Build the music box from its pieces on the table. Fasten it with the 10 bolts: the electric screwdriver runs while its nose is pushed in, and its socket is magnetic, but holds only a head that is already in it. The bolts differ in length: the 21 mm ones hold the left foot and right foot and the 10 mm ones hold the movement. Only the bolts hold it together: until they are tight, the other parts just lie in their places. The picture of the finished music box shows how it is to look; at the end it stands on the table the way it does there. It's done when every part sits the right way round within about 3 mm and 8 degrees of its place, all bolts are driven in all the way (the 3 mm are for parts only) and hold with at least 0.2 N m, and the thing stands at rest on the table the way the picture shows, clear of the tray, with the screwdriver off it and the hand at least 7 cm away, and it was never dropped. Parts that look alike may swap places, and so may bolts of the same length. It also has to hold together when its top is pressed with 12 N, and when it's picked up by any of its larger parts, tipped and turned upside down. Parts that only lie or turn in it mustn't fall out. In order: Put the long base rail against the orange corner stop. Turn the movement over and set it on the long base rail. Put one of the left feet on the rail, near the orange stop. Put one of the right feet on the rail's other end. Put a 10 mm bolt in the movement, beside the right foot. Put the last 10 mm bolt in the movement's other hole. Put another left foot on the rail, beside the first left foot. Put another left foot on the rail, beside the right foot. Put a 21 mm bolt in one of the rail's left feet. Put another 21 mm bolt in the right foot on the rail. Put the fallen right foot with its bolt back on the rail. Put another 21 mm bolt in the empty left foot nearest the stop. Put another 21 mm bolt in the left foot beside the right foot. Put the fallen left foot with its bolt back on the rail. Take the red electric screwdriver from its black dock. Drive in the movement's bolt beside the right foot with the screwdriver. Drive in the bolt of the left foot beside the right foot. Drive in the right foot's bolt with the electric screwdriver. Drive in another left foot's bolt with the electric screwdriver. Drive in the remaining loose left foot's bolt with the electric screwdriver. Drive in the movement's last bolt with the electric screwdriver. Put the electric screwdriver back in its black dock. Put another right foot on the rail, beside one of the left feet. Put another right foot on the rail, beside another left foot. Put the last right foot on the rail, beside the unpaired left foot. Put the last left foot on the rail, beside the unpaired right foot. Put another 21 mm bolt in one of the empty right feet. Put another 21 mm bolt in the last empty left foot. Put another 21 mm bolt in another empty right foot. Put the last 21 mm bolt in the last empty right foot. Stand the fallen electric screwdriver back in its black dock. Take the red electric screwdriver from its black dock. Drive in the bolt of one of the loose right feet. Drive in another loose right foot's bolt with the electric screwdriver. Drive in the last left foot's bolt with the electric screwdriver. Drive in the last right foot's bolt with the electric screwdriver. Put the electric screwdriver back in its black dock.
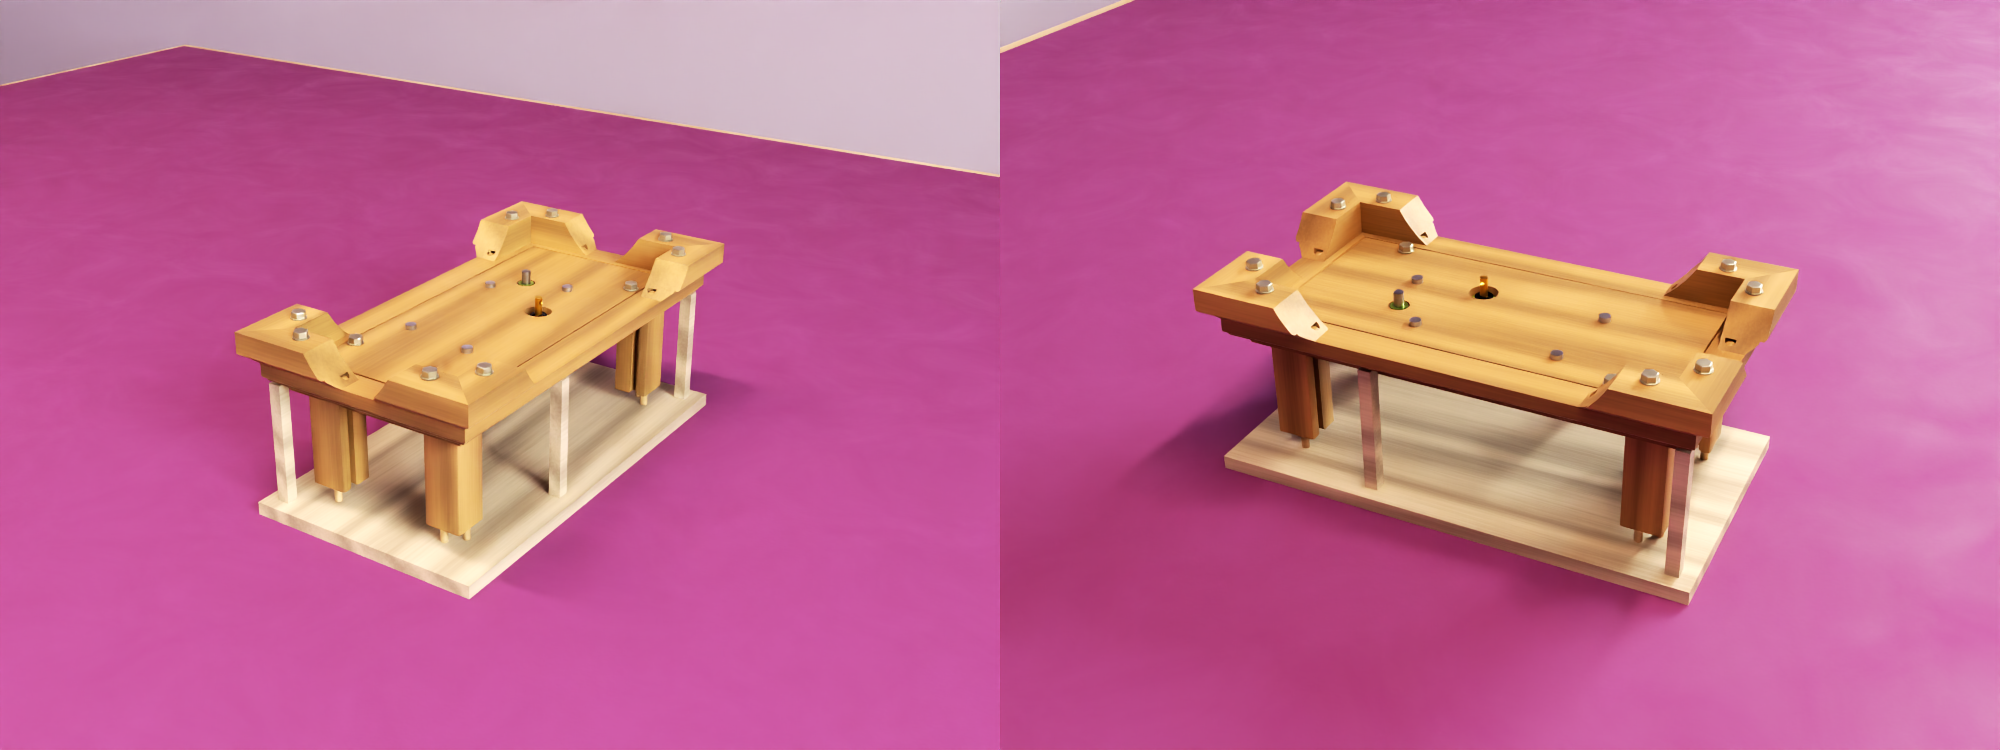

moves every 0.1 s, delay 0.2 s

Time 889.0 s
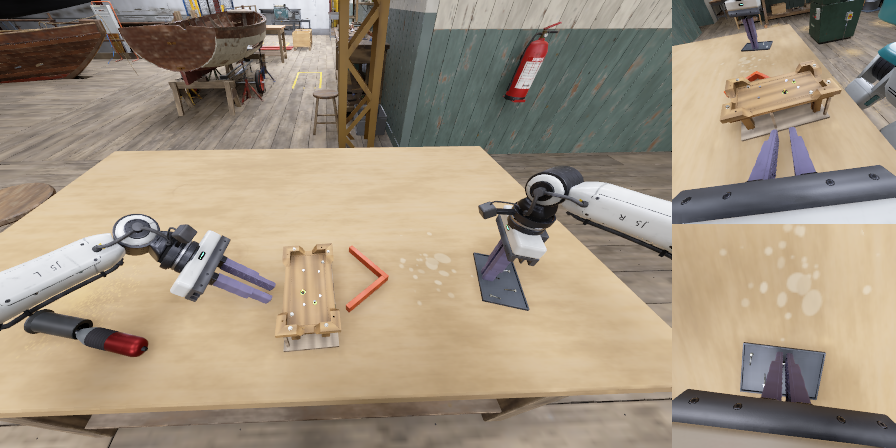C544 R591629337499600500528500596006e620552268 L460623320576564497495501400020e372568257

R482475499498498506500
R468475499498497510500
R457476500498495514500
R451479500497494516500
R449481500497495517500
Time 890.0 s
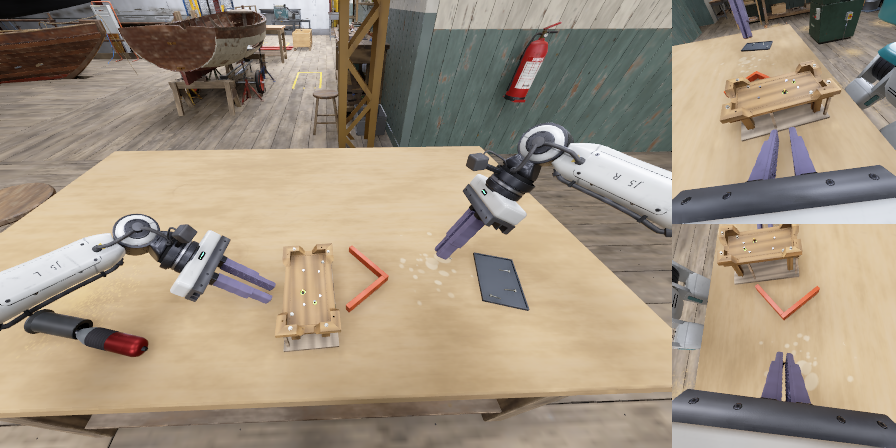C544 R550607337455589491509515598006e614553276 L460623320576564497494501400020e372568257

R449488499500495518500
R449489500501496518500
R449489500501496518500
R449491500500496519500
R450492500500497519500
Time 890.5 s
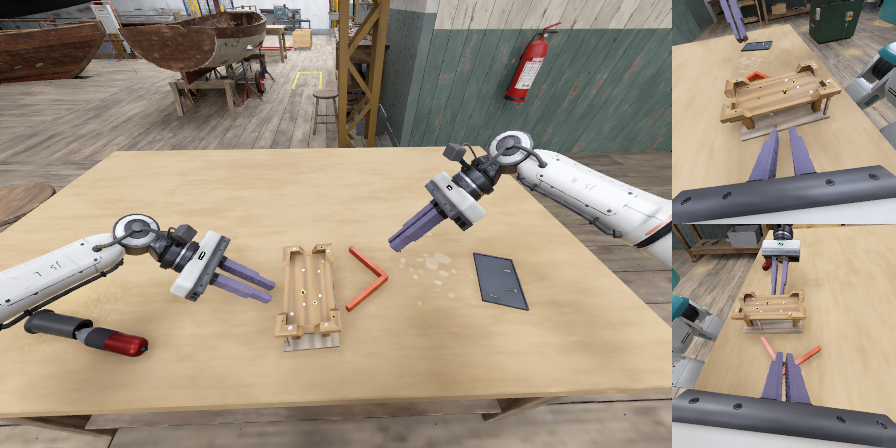C544 R522601337429569485495516599006e606560282 L460623320576564497495501400020e372568257

R451493500501497518500e481518507
R451494500502497518500
R450496501502498518500
R451497502502499518500
R452497501502499518500
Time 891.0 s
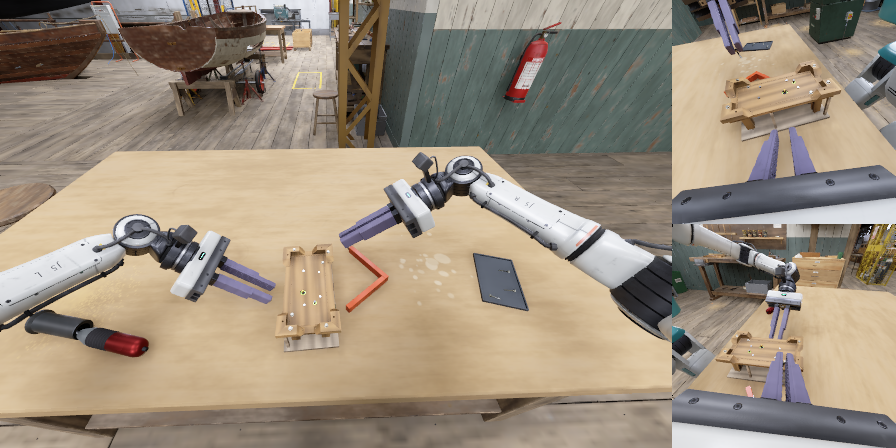C544 R494598337411541481483510598006e594572286 L460623320576564497495501400020e372568257

R453499501502499518500
R459502501502499516500
R467505501501500513500
R479508500501500508500
R489510500501500504500
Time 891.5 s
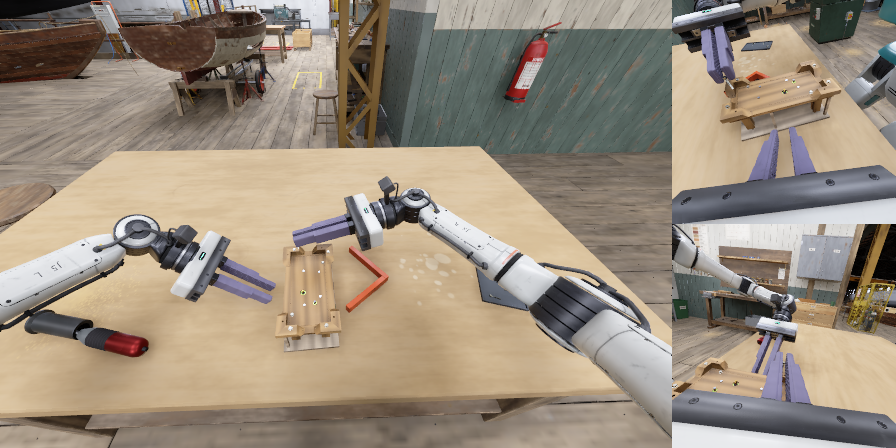C544 R471598337403513479479502598006e575584287 L460623320576565497495501400020e373568257

R496509500
R499507500
hold
hold
hold
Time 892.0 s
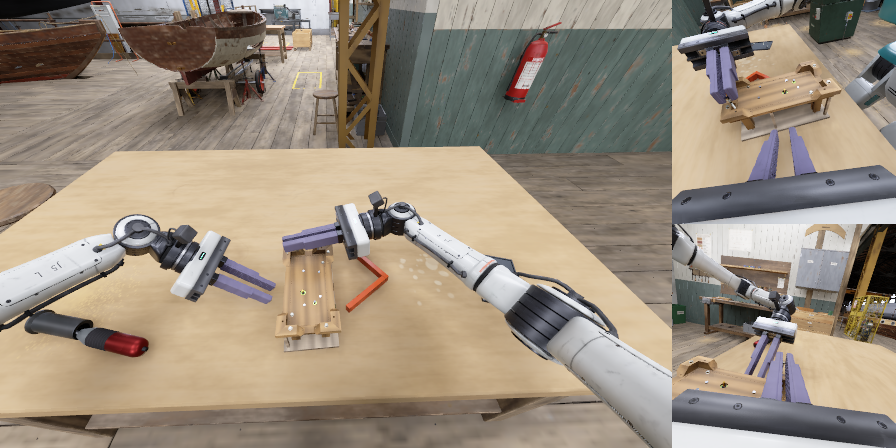C544 R468602337403510479479500598006e571587287 L460623320576564497495501400020e373568257

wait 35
R500501500
R500502500502500501500
R500503500503500501500
R500502501503500501500
R500502501502500501500
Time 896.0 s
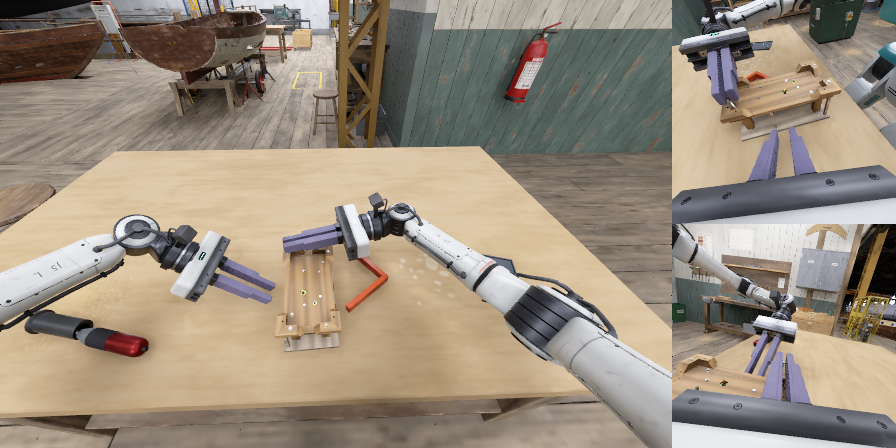C544 R468603337403509479479497598006e571587287 L460623320576564497495501400020e373568257

R500502500
R500502500
R500503500
R499503500
R500503500
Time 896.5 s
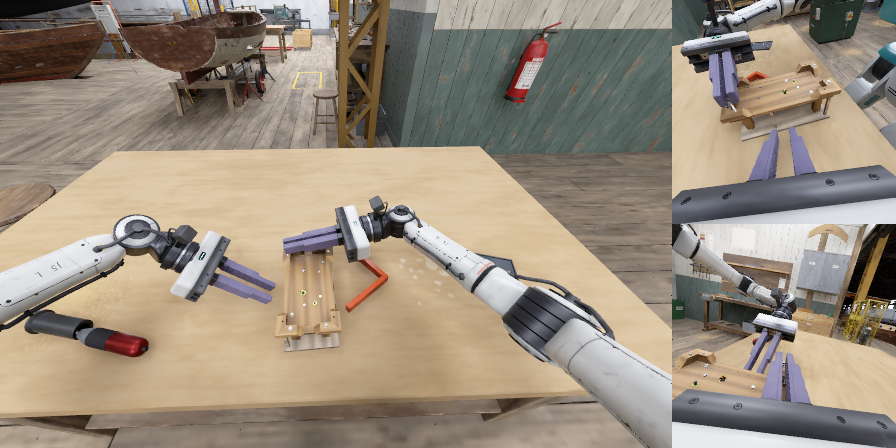C544 R468604337403509479479496598006e570588286 L460623320576564497495501400020e373568257

R500502500
hold
hold
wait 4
R500502500
R500503500500500500509
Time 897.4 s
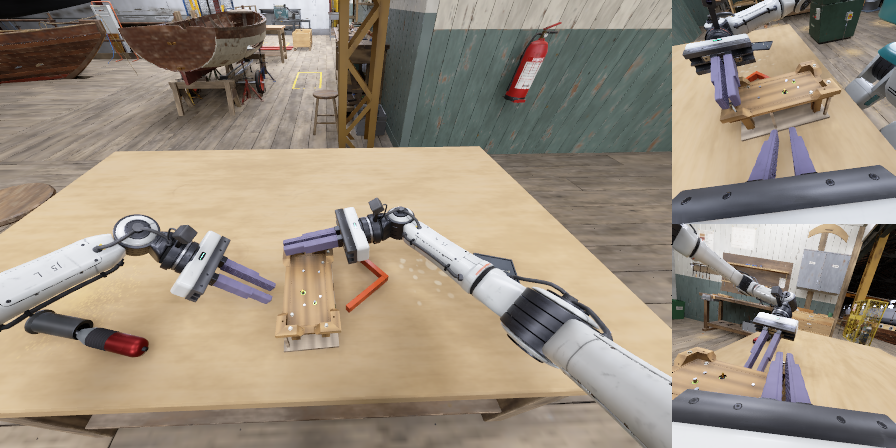C544 R468605337403509479479496598006e570588286 L460623320576564497495501400020e373568257

R500504500
R500504500
R500504500
R501503500
R501502500
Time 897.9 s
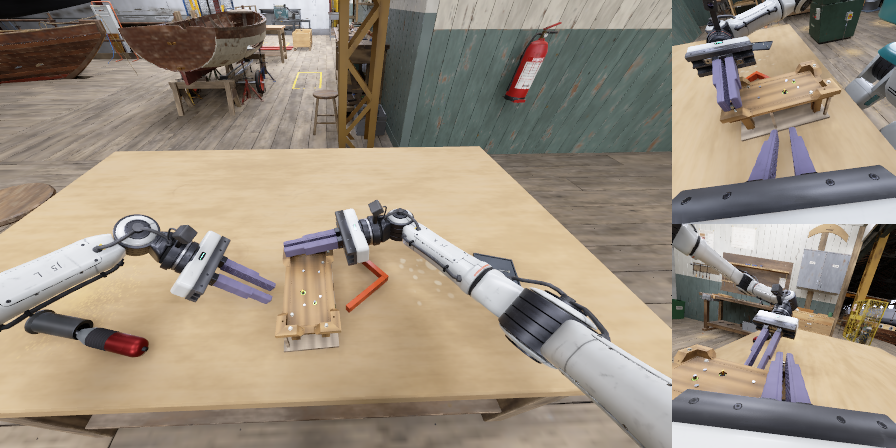C544 R468607337403509479479496598007e569588286 L460623320576564497495501400020e373568257

R500501501
R500501500
R500501500
hold
hold
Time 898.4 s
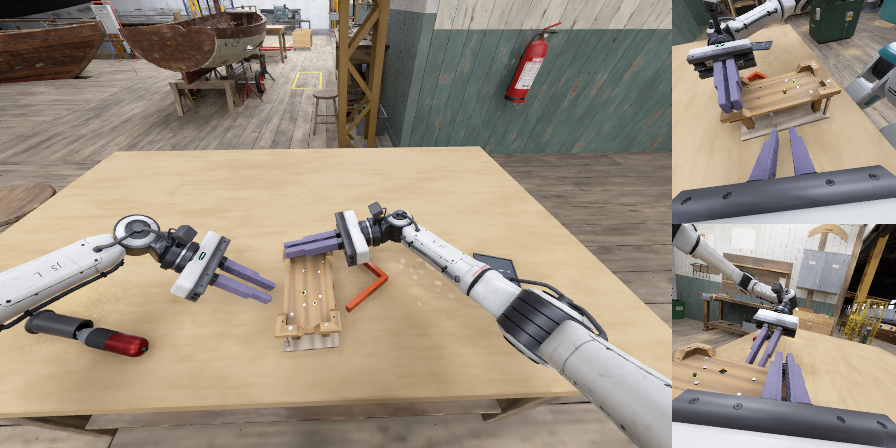C544 R468607337403509479479496598007e569588286 L460623320576564497495501400020e373568257

hold
R500502500500500499515
R500502500500500499507
hold
R500502500500500500500
hold
R500500500
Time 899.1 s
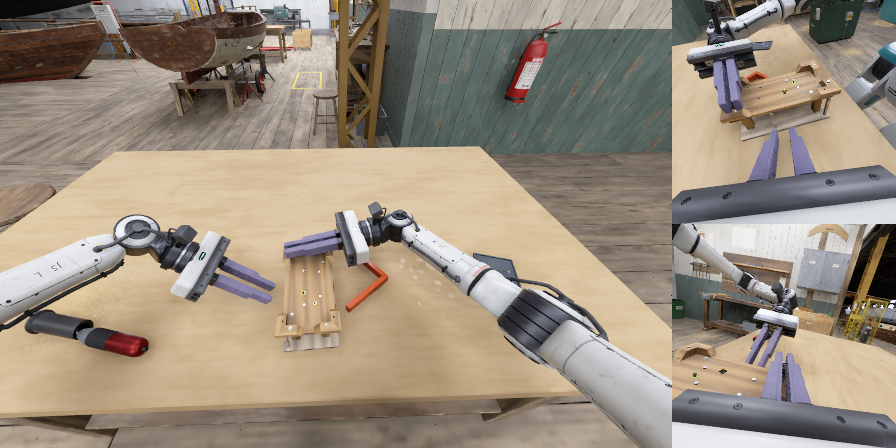C544 R468608337403509479479496598014e568588286 L460623320576564497495501400020e372568257

hold
hold
hold
hold
hold
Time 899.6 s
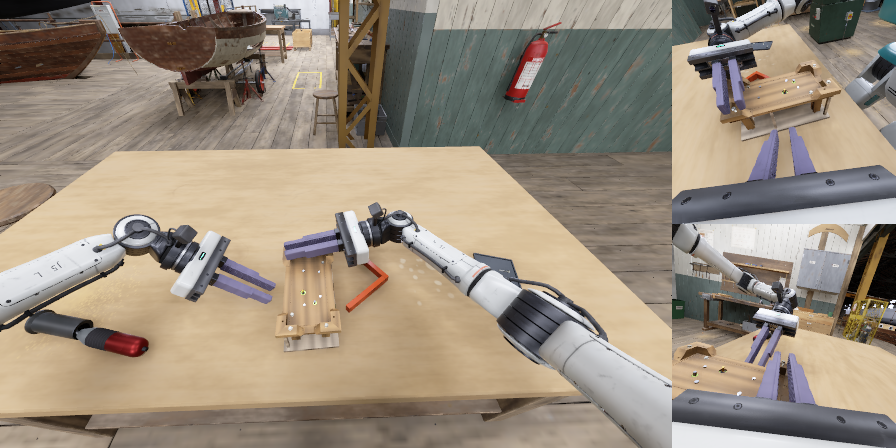C544 R468608337403509479479496598014e568588286 L460623320576564497495501400020e373568257

hold
hold
hold
hold
hold
